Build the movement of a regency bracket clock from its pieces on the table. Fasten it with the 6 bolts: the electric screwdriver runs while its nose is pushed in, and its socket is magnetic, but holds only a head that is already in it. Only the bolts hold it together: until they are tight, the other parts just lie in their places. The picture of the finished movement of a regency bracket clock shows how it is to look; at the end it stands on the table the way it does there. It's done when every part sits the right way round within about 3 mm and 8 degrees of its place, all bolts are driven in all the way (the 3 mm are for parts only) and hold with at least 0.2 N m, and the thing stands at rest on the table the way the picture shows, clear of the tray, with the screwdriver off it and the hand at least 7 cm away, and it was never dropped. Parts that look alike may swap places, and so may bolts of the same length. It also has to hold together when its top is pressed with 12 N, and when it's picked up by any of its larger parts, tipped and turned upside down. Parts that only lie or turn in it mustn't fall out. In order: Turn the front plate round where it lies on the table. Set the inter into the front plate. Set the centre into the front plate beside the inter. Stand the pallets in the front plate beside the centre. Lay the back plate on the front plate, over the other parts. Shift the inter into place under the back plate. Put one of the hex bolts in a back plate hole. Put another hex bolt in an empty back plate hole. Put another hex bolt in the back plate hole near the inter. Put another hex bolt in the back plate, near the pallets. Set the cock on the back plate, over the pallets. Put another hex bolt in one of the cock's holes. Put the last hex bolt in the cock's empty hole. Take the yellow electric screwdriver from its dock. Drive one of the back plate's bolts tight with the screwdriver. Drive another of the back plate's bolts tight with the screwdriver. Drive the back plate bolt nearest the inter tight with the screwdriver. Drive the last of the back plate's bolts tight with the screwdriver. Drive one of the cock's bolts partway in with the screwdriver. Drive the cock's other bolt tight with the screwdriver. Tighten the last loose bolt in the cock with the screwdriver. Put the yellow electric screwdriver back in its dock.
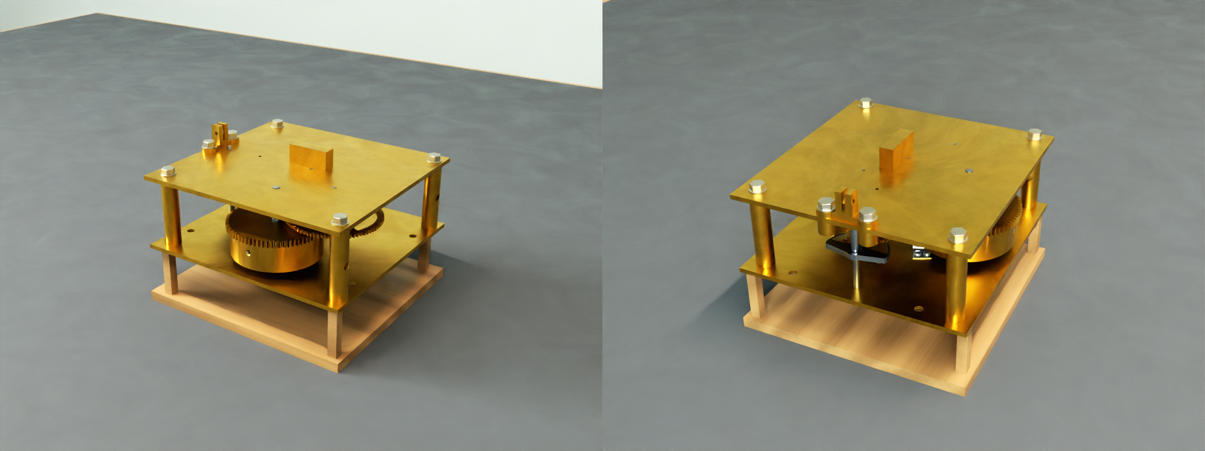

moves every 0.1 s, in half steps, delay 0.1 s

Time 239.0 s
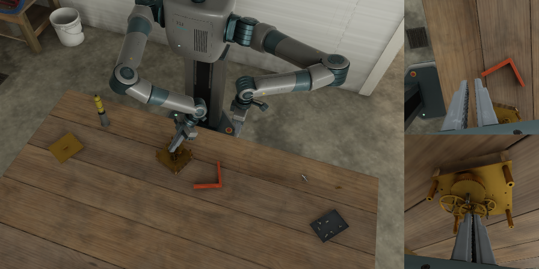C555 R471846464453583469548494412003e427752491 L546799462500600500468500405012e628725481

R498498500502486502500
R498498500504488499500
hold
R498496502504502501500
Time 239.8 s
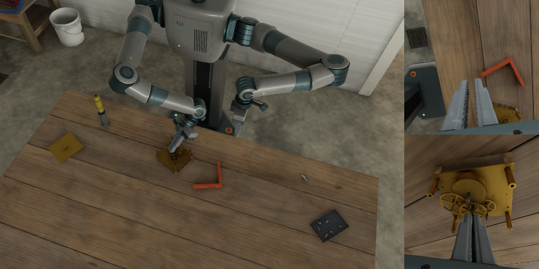C555 R471846464453583470551498414003e427751491 L546799462500600500468500405012e628725481

R500498502500498498500
R500498502500496498500
hold
hold
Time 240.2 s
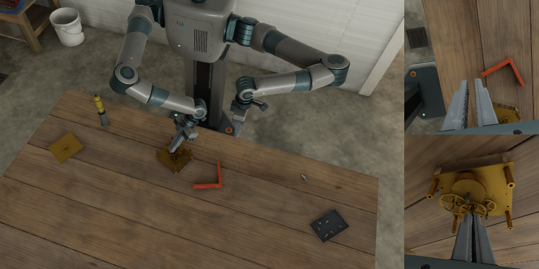C555 R471846464453583470551497414003e427752491 L546799462500600500468500405012e628724481

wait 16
R498498502
hold
hold
R498498502500500500514
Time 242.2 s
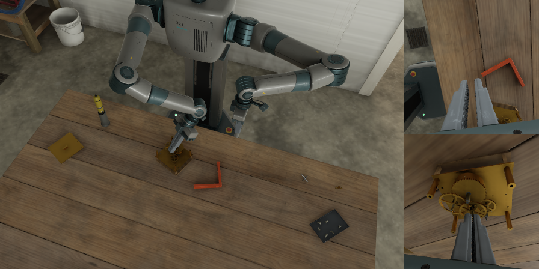C555 R471846464454583469551497414003e427751491 L546799462500600500468500405012e629725481

R498498502500500500509
hold
hold
R498490502
R499472504
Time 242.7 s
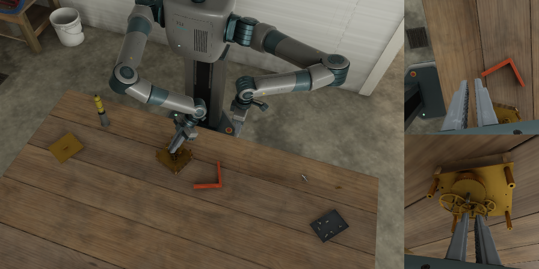C555 R471846464454583469551497414012e427751491 L546799462500600500468500405012e628725481

R501458504
R500454502
R500462502
hold
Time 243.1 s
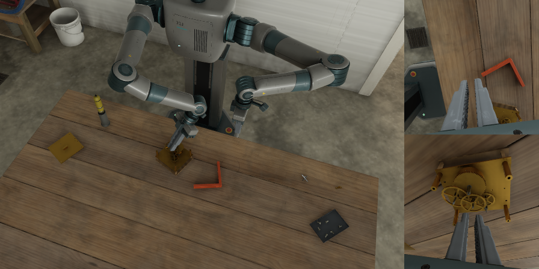C555 R472840464454583469551497414012e426748491 L546799462500600500468500405012e628725481

hold
hold
hold
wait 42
L498498502500500500540
